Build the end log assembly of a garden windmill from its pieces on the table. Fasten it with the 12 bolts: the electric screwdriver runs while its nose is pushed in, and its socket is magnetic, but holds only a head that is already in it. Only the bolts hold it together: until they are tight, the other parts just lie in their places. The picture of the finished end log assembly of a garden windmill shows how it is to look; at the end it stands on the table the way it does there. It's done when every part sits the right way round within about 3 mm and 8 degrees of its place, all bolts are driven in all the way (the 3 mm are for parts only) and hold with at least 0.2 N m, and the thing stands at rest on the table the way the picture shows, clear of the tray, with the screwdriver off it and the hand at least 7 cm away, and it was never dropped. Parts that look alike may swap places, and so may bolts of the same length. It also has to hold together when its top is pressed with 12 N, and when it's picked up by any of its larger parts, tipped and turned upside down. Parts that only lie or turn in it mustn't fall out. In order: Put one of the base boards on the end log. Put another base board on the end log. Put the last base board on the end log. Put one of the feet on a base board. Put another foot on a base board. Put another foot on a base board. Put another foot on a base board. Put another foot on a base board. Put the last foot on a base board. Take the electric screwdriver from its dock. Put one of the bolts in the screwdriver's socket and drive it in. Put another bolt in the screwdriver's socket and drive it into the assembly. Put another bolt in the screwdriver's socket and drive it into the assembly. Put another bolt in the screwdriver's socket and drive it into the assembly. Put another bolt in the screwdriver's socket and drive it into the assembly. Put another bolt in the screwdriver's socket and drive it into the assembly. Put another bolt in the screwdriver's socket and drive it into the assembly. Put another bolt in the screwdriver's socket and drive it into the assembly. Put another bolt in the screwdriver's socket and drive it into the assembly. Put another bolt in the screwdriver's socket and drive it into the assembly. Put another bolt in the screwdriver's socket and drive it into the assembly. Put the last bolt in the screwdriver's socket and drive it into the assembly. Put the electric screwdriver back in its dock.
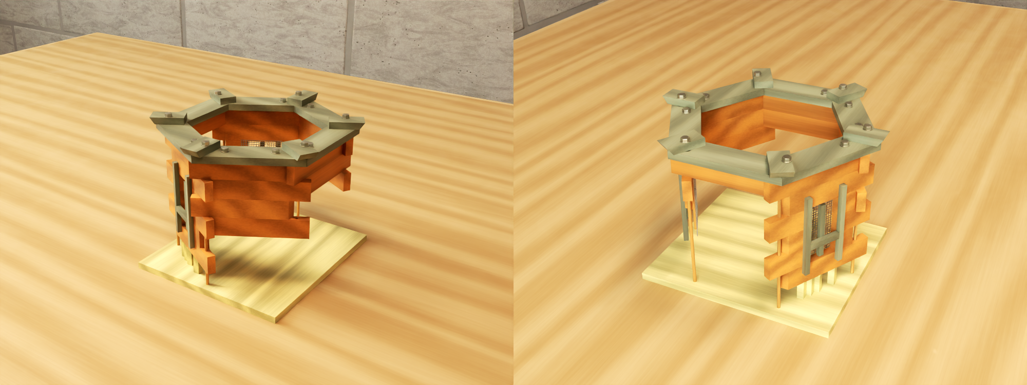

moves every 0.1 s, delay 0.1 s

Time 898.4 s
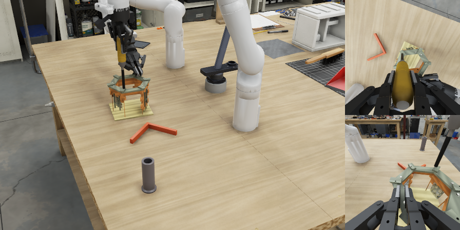C530 R464668623540541418410500456008e405605756 L452629591498600502434498575030e531537584

hold
hold
hold
hold
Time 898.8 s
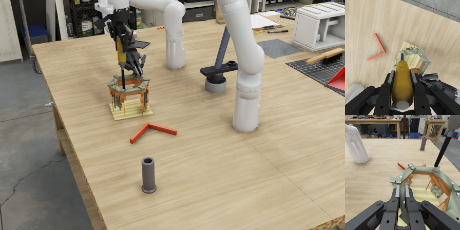C530 R464668623540541418410500456008e405605756 L452629591498600502434498575030e531537584

R500501500 L500502500
R500502500 L500504500
R501502500 L500506500
R501502500 L500506500
